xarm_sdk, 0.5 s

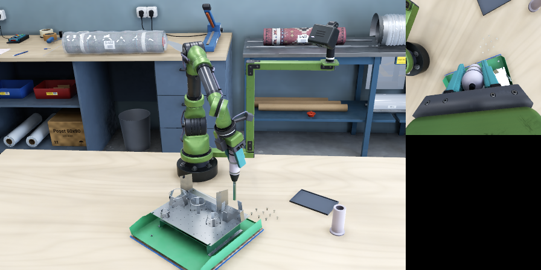R 283 178 214, -22 24 -95, 73 68 0, 38. Camera 1553 246 907, -90 -13 -42, -12 99 -4
arm.set_servo_cartesian([283.0, 178.4, 214.2, -179.9, -18.9, 133.1])
arm.set_gripper_position(344)

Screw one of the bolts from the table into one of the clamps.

arm.set_servo_cartesian([292.9, 228.6, 179.4, -180.1, -18.8, 163.6])
arm.set_gripper_position(256)
